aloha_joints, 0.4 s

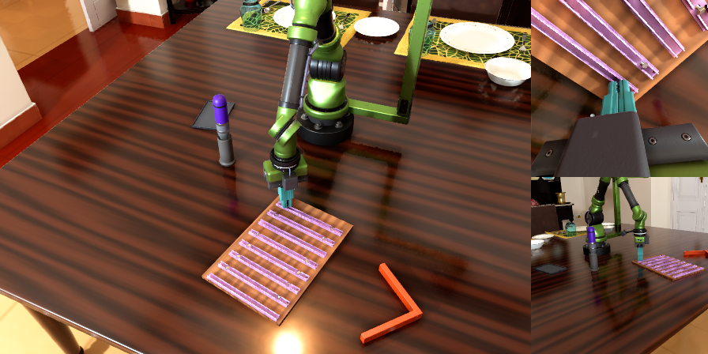R joints -4 25 -1 122 -9 39 -47, 350 17 26, 0 0 -100, 63 -77 0, 3. Camera 1064 321 819, -66 -33 -68, -41 91 -4
[-0.067, 0.430, -0.020, 2.122, -0.163, 0.682, -0.824, 0.03]

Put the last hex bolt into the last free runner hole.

[-0.059, 0.414, -0.022, 2.118, -0.169, 0.707, -0.836, 0.05]
